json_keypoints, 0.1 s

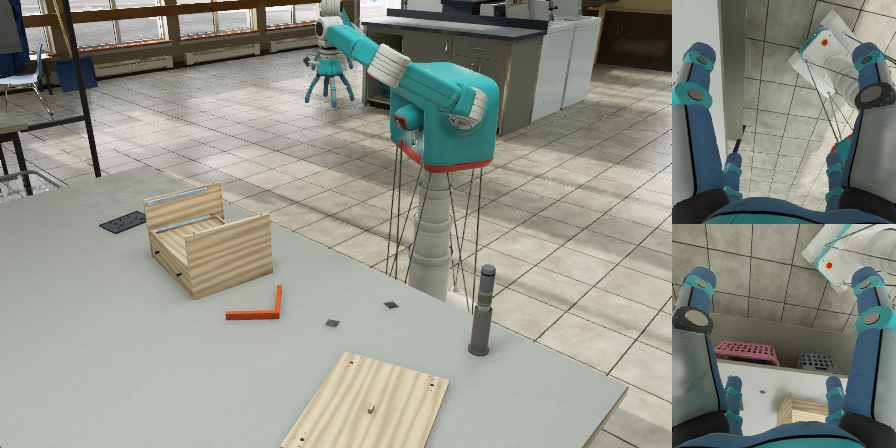R 309 -328 1188, 0 0 -100, 7 100 0, 126, tips 0 -73 123, 72 0 123, 0 72 123, -72 0 123. L 421 58 1160, 0 0 -100, -7 -100 0, 126, tips 0 73 123, 73 0 123, 0 -73 123, -73 0 123. Base. Camera 885 1839 1588, -24 -87 -43, -96 26 0
{"right": {"points": [309.0, -328.3, 1307.7, 303.6, -400.9, 1187.5, 313.8, -255.1, 1187.9], "thumb": [0.0, -72.6, 123.2], "index": [72.4, 0.0, 123.3], "middle": [0.0, 72.4, 123.3], "ring": [-72.4, 0.0, 123.3]}, "left": {"points": [420.7, 58.7, 1280.1, 416.0, -14.5, 1160.2, 426.0, 131.3, 1159.9], "thumb": [0.0, 72.7, 123.1], "index": [72.8, 0.0, 123.1], "middle": [0.0, -72.8, 123.1], "ring": [-72.8, 0.0, 123.1]}, "base": [0.0, 0.0, 0.000]}

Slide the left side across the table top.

{"right": {"points": [304.6, -333.3, 1307.4, 298.2, -405.9, 1187.2, 310.2, -260.3, 1187.5], "ring": [-72.3, 0.0, 123.3]}, "left": {"points": [422.4, 52.1, 1279.5, 416.5, -20.9, 1159.7, 428.4, 124.7, 1159.4]}, "base": [59.3, 2.0, -0.106]}
